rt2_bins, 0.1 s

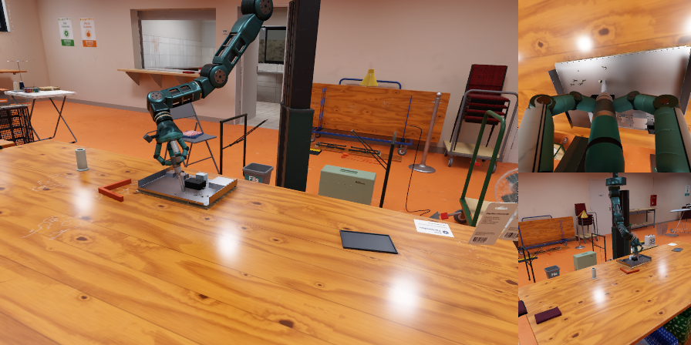R 385 342 113, -23 13 -97, 34 -92 -20, 24, tips 0 -21 135, 18 10 134, -17 10 134. Base. Camera 231 1474 494, -12 -93 -34, -99 11 5

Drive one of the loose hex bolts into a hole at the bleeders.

0 128 128 128 128 128 128 239 128 128 128 128 128 128 128 128 128 128 128 128
